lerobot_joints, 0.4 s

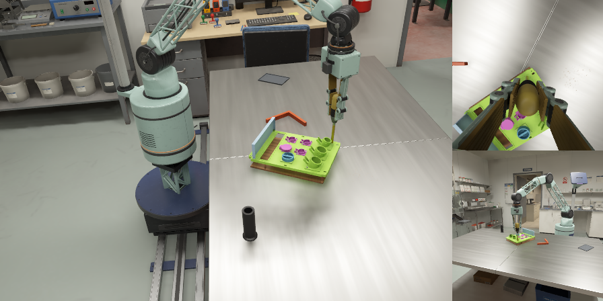R joints 90 41 80 0 58 125, 25 -885 947, 0 0 -100, -59 -81 -1, 34. Torso joints 6. Base. Camera -1257 -1310 1708, 66 49 -57, 55 -83 -9
{"j1.pos": 90.4, "j2.pos": 41.2, "j3.pos": 80.5, "j4.pos": 0.2, "j5.pos": 58.5, "j6.pos": 125.5, "grip.pos": 19, "t1.pos": 6.3, "forward.pos": 0.0, "left.pos": 0.0, "turn_left.pos": 0.0}

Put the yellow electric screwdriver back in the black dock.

{"j1.pos": 90.4, "j2.pos": 40.9, "j3.pos": 80.3, "j4.pos": 0.2, "j5.pos": 58.9, "j6.pos": 123.5, "grip.pos": 14, "t1.pos": 6.4, "forward.pos": 0.2, "left.pos": 0.0, "turn_left.pos": 0.0}
